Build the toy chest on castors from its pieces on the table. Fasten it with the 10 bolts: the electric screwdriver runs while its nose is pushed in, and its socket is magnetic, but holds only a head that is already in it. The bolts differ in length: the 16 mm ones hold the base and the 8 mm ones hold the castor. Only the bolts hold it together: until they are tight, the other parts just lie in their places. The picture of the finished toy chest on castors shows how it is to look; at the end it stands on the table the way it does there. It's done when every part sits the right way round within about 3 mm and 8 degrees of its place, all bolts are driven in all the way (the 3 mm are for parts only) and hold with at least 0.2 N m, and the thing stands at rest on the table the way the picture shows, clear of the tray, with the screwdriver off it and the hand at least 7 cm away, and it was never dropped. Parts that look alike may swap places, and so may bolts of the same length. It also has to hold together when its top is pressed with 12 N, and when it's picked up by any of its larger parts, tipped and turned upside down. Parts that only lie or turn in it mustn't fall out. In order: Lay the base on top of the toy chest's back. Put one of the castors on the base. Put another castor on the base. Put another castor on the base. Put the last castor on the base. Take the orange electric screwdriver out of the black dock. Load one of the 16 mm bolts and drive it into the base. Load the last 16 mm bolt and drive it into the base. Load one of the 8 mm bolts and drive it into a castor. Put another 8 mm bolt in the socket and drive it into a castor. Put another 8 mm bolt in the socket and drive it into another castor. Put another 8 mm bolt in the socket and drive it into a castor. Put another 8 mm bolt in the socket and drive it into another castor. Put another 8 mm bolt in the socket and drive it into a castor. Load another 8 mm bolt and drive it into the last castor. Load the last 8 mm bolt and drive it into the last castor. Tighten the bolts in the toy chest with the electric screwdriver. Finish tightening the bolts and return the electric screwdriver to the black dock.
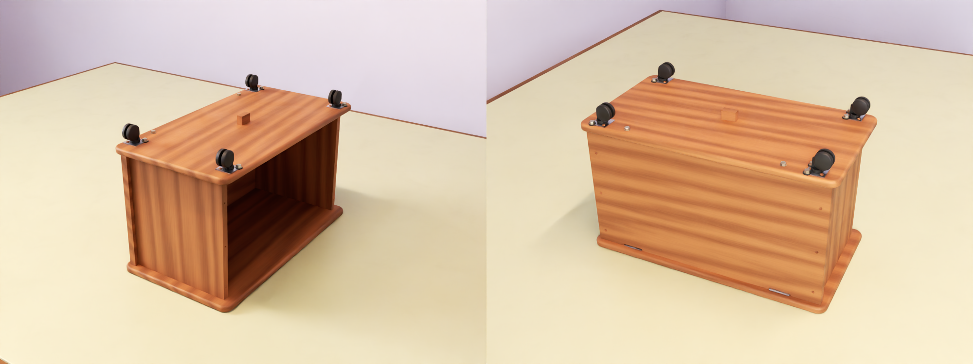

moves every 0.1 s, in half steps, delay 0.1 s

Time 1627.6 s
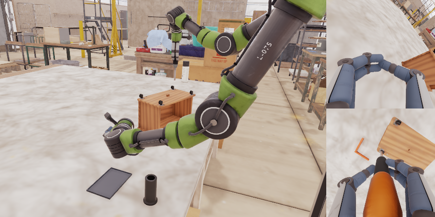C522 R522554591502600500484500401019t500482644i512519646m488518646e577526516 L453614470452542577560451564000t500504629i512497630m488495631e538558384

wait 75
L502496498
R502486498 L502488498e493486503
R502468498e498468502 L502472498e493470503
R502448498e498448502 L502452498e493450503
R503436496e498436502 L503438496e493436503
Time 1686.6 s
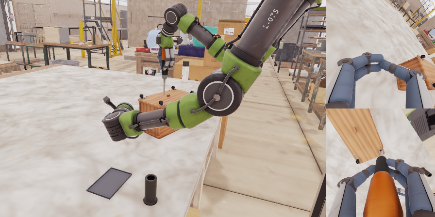C522 R505555519500600501551501414019t500482644i512520647m488517646e587538477 L453598470452542577560451564000t500504629i512497630m488495631e538543384

hold
hold
hold
hold
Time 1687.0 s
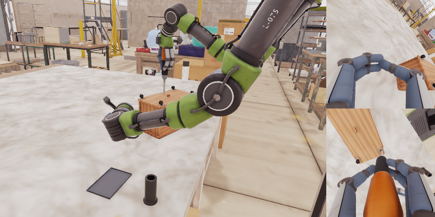C522 R505555519500600501551501414019t500482644i512520647m488517646e587538477 L453599470452542577560451564000t500504629i512497630m488495631e538543384

hold
hold
hold
hold
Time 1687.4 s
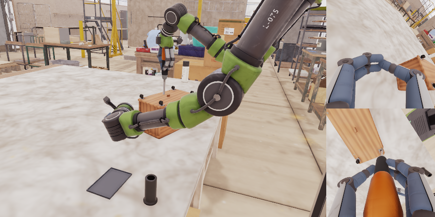C522 R505555519500600501551501414019t500482644i512520647m488517646e587538477 L453599470452542577560451564000t500504629i512497630m488495631e538543384

hold
hold
hold
hold
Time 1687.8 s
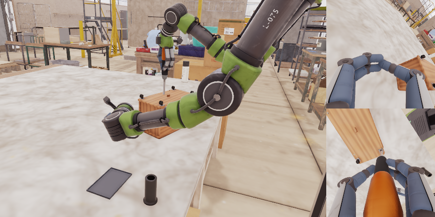C522 R505555519500600501551501414019t500482644i512520647m488517646e587538477 L453599470452542577560451564000t500504629i512497630m488495631e538543384

hold
hold
R499504506
R493518517
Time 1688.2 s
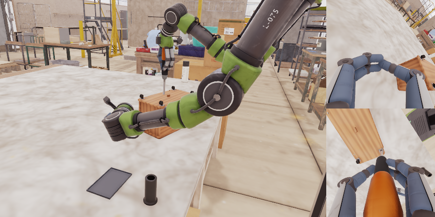C522 R505555519500600501551501414019t500482644i512520647m488517646e587538477 L453599470452542577560451564000t500504629i512497630m488495631e538543384

R490530522
R492536519
R496534509
R500532500
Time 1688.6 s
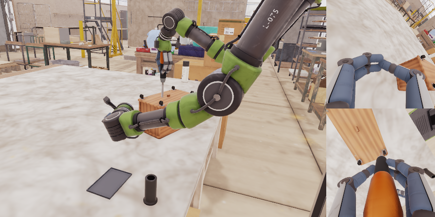C522 R503560523500600500551500414019t500482644i512520647m488517646e587538478 L453599470452542577560451564000t500504629i512497630m488495631e538543384

R501526496
R501522494
R503516494
R503510496
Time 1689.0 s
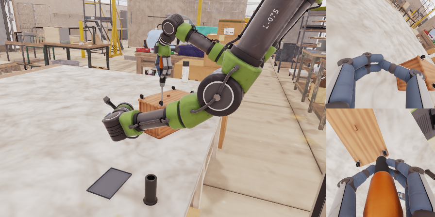C522 R503565522500600501551501414019t500482644i512520647m488517646e588539478 L453598470452542577560451564000t500504629i512497630m488495631e538543384

hold
hold
hold
hold
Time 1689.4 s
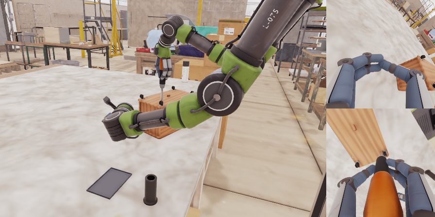C522 R503567522500600501551501414019t500482644i512520647m488517646e589539477 L453599470452542577560451564000t500504629i512497630m488495631e538543384

hold
hold
hold
hold
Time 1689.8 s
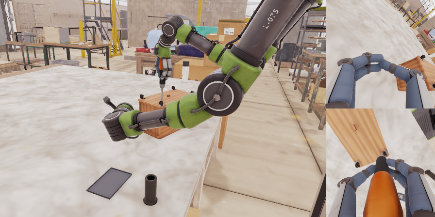C522 R503566522500600501551501414019t500482644i512520647m488517646e589539477 L453599470452542577560451564000t500504629i512497630m488495631e538543384

hold
hold
hold
hold
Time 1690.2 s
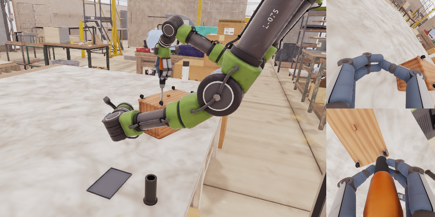C522 R503566522500600501551501414019t500482644i512520647m488517646e589539477 L453599470452542577560451564000t500504629i512497630m488495631e538543384

hold
hold
hold
hold
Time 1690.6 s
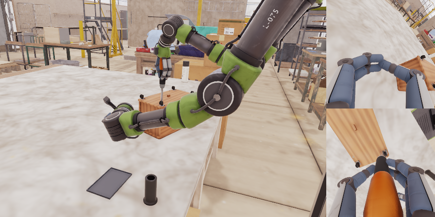C522 R503566522500600501551501414019t500482644i512520647m488517646e589539477 L453599470452542577560451564000t500504629i512497630m488495631e538543384

hold
hold
hold
hold
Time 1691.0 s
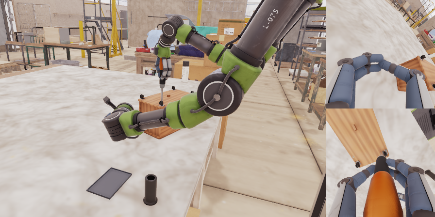C522 R503566522500600501551501414019t500482644i512520647m488517646e589539477 L453599470452542577560451564000t500504629i512497630m488495631e538543384

hold
hold
hold
hold
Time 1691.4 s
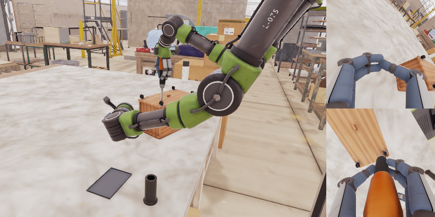C522 R503566522500600501551501414019t500482644i512520647m488517646e589539477 L453599470452542577560451564000t500504629i512497630m488495631e538543384

hold
hold
hold
hold
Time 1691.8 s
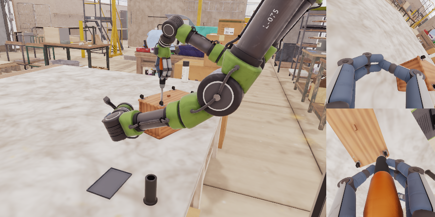C522 R503566522500600501551501414019t500482644i512520647m488517646e589539477 L453599470452542577560451564000t500504629i512497630m488495631e538543384

R504498499
R505498495
R506500489
R504500489
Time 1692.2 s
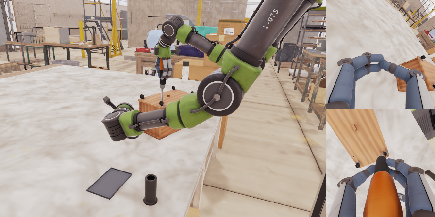C522 R503567522500600501551501414019t500482644i512520647m488517646e589539477 L453599470452542577560451564000t500504629i512497630m488495631e538543384

R503502493
R503504496
R502506498
R502512498
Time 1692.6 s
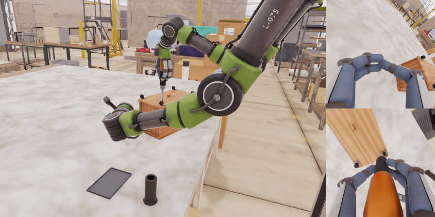C522 R503568521500600501551501414019t500482644i512520647m488517646e589539477 L453599470452542577560451564000t500504629i512497630m488495631e538543384

R502520498
R504528499
R504532499
R504532499
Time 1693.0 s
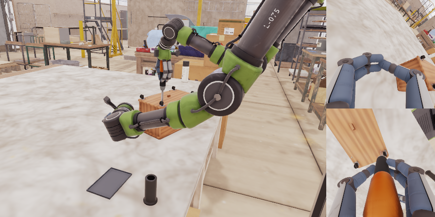C522 R503569521499600501551501414019t500483644i512520646m488518646e590539477 L453598470452542577560451563000t500504629i512497630m488495631e538543384

hold
hold
R504528501
hold
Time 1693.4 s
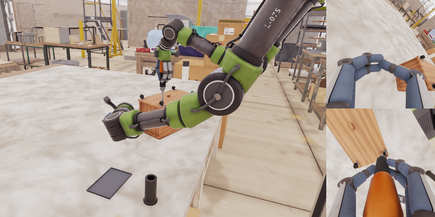C522 R503569521499600501551501414019t500483644i512520646m488518646e590539477 L453598470452542577560451563000t500504629i512497630m488495631e538543384

hold
hold
hold
hold
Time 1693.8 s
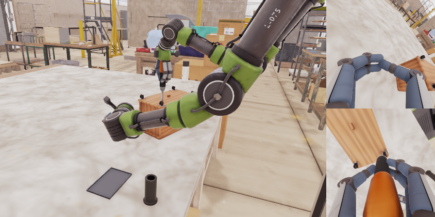C522 R503569521499600501551501414019t500483644i512521646m488518646e589539477 L453598470452542577560451563000t500504629i512497630m488495631e538543384

R506522501
R506478501
R506428501
R506412501
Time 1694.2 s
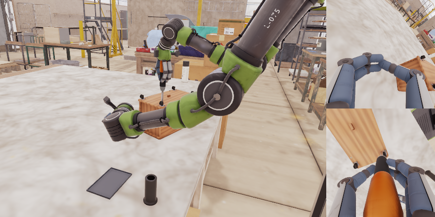C522 R503568521500600500551500414019t500483644i512520646m488518646e589539477 L453599470452542577560451564000t500504629i512497630m488495631e538543384

R511426496
R521468488
R526498483
R523522484
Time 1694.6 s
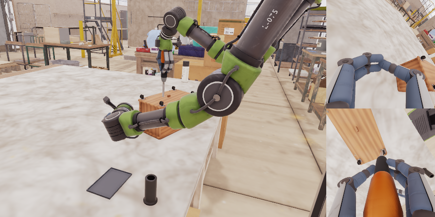C522 R505558520499600501551501414019t500483644i512520646m488518646e587538477 L453598470452542577560451564000t500504629i512497630m488495631e538543384

R517536487
R507536493
R503530494
R500518498
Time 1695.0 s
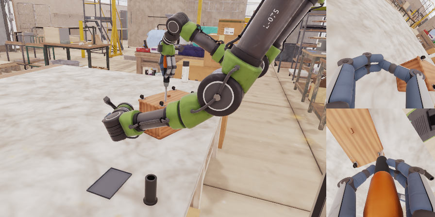C522 R507564518500600501551501414019t500483644i512520646m488518646e591541476 L453599470452542577560451564000t500504629i512497630m488495631e538543384

R503510496
hold
hold
hold
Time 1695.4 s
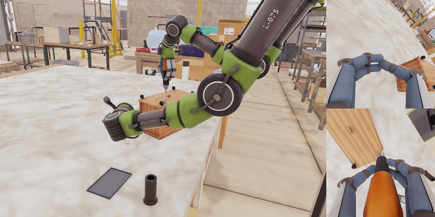C522 R507566518500600501551501414019t500483644i512520646m488518646e592541475 L453598470452542577560451564000t500504629i512497630m488495631e538543384

hold
hold
hold
hold
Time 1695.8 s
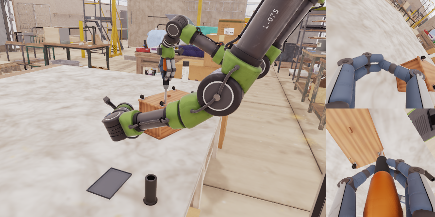C522 R507566518500600501551501414019t500483644i512520646m488518646e592541475 L453599470452542577560451564000t500504629i512497630m488495631e538543384

hold
hold
hold
hold
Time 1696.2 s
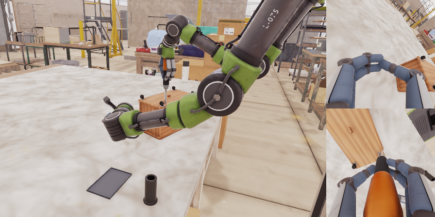C522 R507566518500600501551501414019t500483644i512520646m488518646e592541475 L453598470452542577560451564000t500504629i512497630m488495631e538543384

hold
hold
hold
hold
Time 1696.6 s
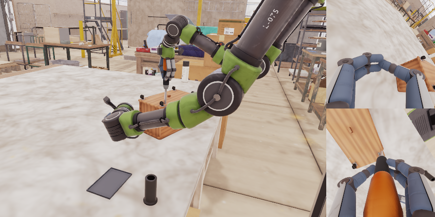C522 R507566518500600501551501414019t500483644i512520646m488518646e592541475 L453599470452542577560451564000t500504629i512497630m488495631e538543384

hold
hold
hold
hold
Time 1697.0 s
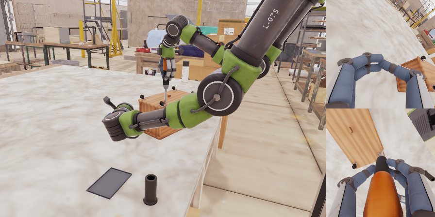C522 R507566518500600501551501414019t500483644i512520646m488518646e592541475 L453599470452542577560451564000t500504629i512497630m488495631e538543384

hold
hold
hold
hold
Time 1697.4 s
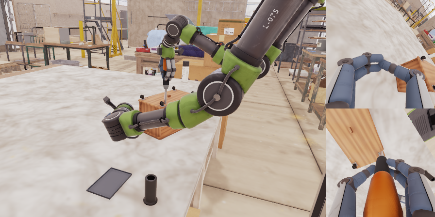C522 R507566518500600501551501414019t500483644i512520646m488518646e592541475 L453599470452542577560451564000t500504629i512497630m488495631e538543384

hold
hold
hold
hold
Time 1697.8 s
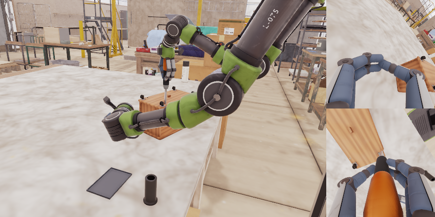C522 R507566518500600501551501414019t500483644i512520646m488518646e592541475 L453599470452542577560451564000t500504629i512497630m488495631e538543384

hold
hold
hold
hold
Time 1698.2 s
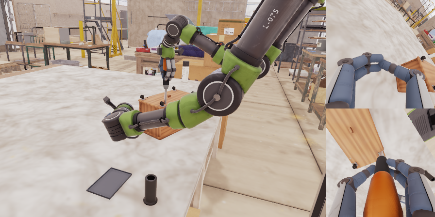C522 R507566518500600501551501414019t500483644i512520646m488518646e592541475 L453599470452542577560451564000t500504629i512497630m488495631e538543384

hold
hold
hold
R501498496
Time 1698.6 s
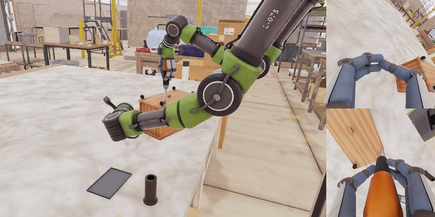C522 R507566518500600501551501414019t500483644i512520646m488518646e592541475 L453599470452542577560451564000t500504629i512497630m488495631e538543384

R499502494
R499504494
R503504496
R504504499
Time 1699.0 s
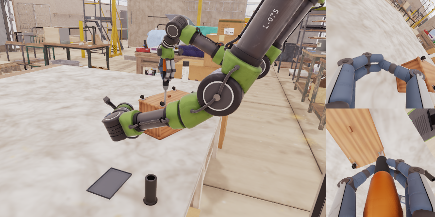C522 R506567517500600501551501414019t500483644i512520646m488518646e592541475 L453599470452542577560451564000t500504629i512497630m488495631e538543384

R504506501
R504510501
R504518499
R502526498
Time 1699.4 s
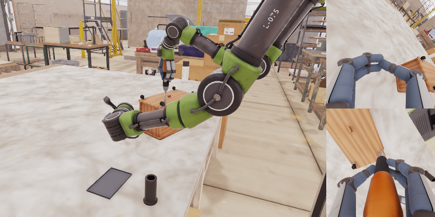C522 R507568517499600501551501414019t500483644i512520646m488518646e593541475 L453598470452542577560451563000t500504629i512497630m488495631e538543384

R502528498
R502526500
R502528500
hold
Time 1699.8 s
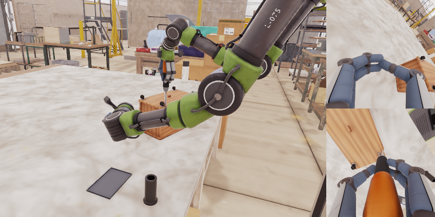C522 R506569517499600501551501414019t500483644i512521646m488518646e593541475 L453598470452542577560451563000t500504629i512497630m488495631e538543384

hold
R506522503
hold
hold
